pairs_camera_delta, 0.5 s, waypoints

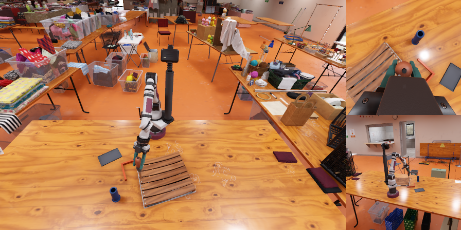R -195 282 894, -23 94 26, -89 -31 32, 34. Camera 979, 5 -78 -62

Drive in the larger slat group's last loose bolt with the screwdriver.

position x=+0 y=+3 z=+2 rotation rx=+0.2 ry=-0.1 rz=+0.1 grip=-34
